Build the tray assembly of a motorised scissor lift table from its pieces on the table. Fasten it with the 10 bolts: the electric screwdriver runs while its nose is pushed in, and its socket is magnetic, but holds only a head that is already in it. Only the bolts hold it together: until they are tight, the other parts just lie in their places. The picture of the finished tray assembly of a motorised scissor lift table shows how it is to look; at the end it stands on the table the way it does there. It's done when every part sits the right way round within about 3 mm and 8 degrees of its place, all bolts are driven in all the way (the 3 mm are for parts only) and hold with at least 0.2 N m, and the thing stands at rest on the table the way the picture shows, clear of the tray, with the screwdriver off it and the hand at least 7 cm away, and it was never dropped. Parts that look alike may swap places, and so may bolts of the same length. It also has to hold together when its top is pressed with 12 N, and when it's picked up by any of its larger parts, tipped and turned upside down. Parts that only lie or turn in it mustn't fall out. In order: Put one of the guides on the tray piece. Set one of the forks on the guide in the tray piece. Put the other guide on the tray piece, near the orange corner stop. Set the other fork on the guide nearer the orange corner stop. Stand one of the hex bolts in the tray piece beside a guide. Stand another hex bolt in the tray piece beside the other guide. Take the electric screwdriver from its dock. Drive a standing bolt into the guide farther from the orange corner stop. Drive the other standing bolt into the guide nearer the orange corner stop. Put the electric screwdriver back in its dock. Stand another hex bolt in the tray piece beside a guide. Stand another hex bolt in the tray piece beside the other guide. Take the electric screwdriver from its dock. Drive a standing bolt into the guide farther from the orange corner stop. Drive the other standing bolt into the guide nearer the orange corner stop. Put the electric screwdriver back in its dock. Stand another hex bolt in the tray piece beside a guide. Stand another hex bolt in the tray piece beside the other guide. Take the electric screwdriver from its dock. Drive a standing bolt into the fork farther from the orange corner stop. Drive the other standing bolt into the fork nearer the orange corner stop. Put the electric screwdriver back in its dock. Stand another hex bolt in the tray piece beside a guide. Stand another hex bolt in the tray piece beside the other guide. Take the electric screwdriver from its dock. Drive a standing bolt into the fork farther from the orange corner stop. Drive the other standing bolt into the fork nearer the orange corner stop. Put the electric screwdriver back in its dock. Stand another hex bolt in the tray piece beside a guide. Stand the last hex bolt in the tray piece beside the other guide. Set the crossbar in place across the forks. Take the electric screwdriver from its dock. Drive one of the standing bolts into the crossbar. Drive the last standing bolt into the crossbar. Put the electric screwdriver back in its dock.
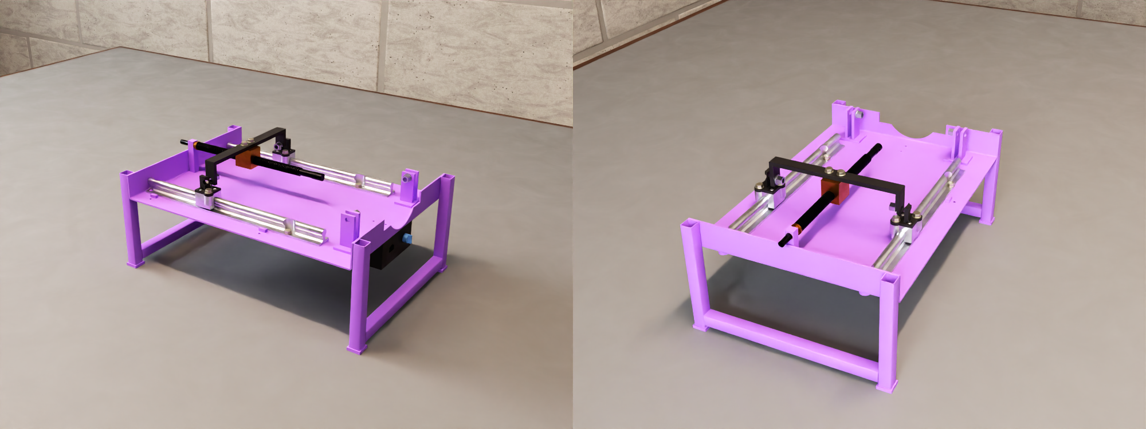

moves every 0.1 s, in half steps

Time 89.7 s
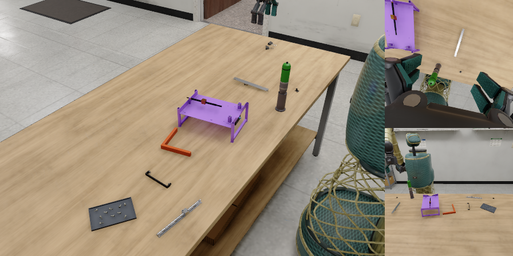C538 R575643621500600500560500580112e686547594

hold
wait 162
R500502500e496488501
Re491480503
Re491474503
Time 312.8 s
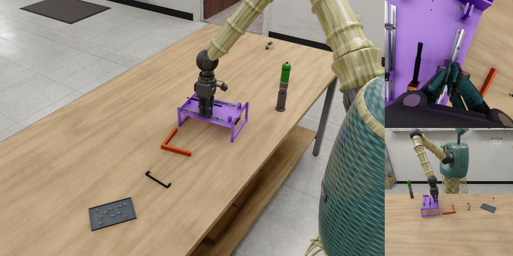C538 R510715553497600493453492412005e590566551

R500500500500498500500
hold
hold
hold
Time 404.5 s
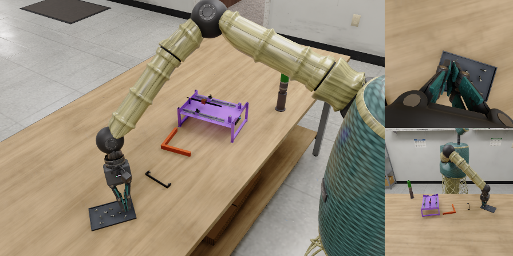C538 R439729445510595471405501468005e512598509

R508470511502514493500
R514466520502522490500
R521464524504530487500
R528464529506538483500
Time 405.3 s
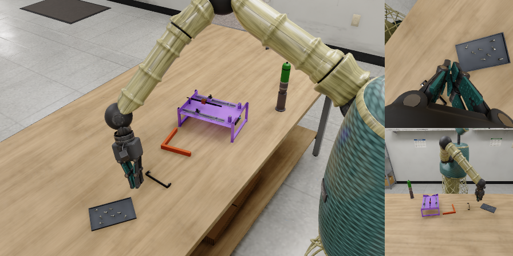C538 R450714458516594470406524524005e523580511

R543466548512560472500
R542468546513560473500
R546468548515562472500
R546468548515560472500
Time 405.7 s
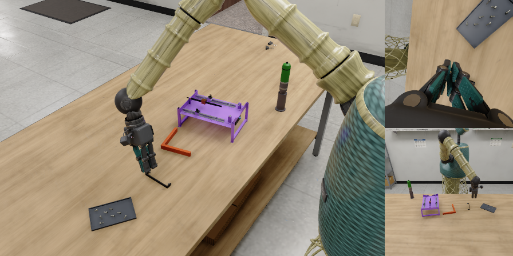C538 R459708467520593470429535561005e530568509

R543470548516560471500
R543474548516558471500
R543478548518558472500
R543480550519558473500
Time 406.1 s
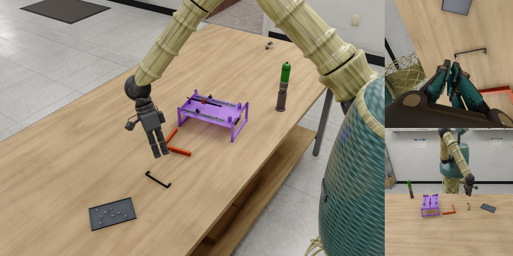C538 R470701479527591469479536591005e535559504

R540482553520558472500
R539484555520558472500
R541488557520558472500
R544490557520558472500
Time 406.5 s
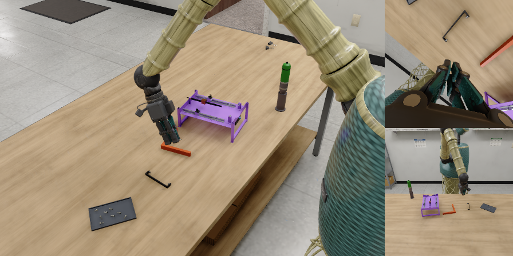C538 R479697491531590469529522593005e537553497

R544490555523556472500
R541490555525556471500
R537488556525556471500
R536488557526556472500
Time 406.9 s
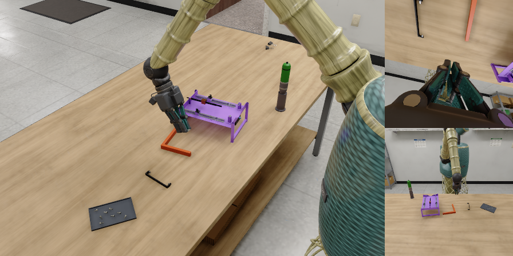C538 R488695504537588469569496572005e535551489

R536488557526554472500
R536488557526554472500
R536490557527554474500
R538490557527554474500
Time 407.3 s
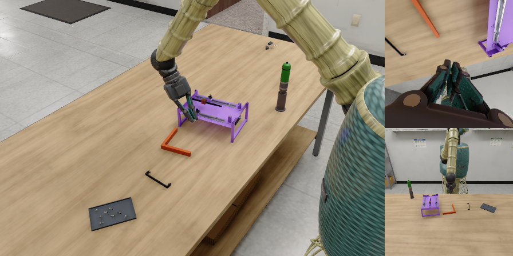C538 R497692517541586469589469534005e530552481

R540490559529556472500
R541492560529554472500
R540490562530552471500
R541490560532552472500
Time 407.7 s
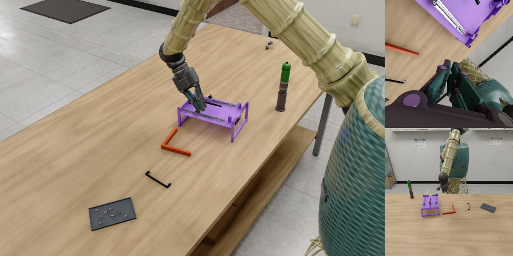C538 R506690530546583469584448487005e524557476

R541492555532552472500
R544496549533552471500
R547500546533552471500
R551502545534550472500
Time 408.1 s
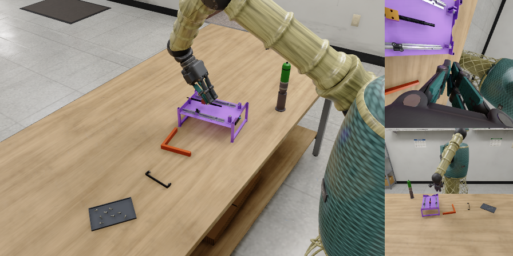C538 R516689542551580469557441443005e516566472

R553504543534550472500
R554506542534550472500
R554510539536548474500
R557510536537548472500
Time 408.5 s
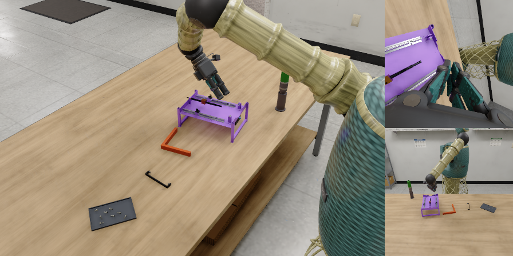C538 R528690551555577469517453414005e508577471

R559510535537548472500
R555510534536546474500
R550512532534542475500
R545518529530534479500
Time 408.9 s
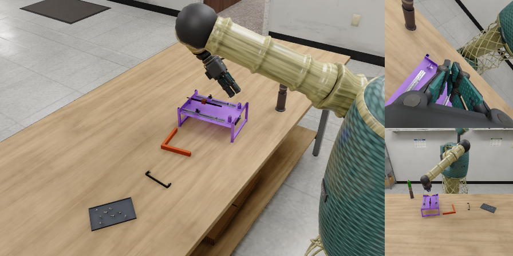C538 R540693559559574469476479405005e502591472

R541522525524528482500
R532522519520524486500
R522520515517518489500
R514518509510510493500
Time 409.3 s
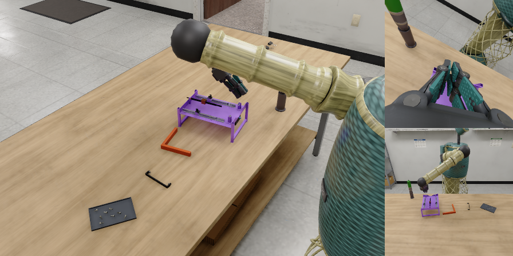C538 R547698564562572469457498410005e498602475

R507520502504504496500
R504518499
R501512499
R499506499501500501500
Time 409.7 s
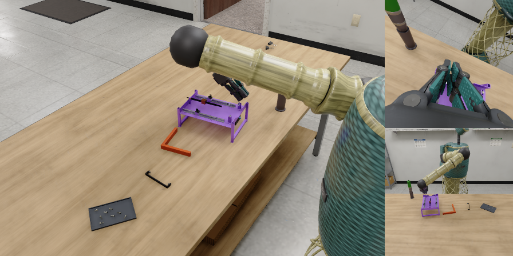C538 R548702564563572469456500410005e497606476

hold
hold
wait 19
R501500499
R504502499
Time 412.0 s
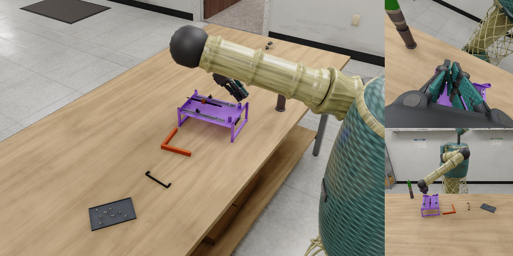C538 R548702564562572470456501410005e497606476

R509504497
R509506497
R504508499
R500508500
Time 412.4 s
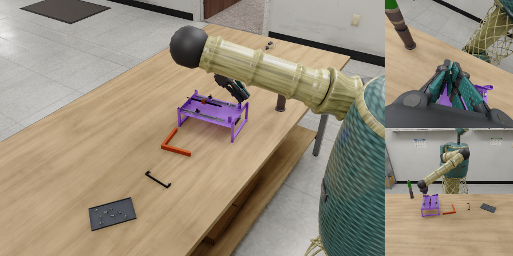C538 R549704564562572469455500410005e497606476

R500508500
hold
R500502497
hold
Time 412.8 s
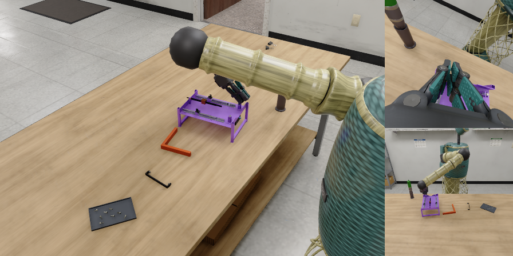C538 R549705564562572470455500410005e497607476

hold
hold
hold
R500498500500500500514
R500498500500500500511
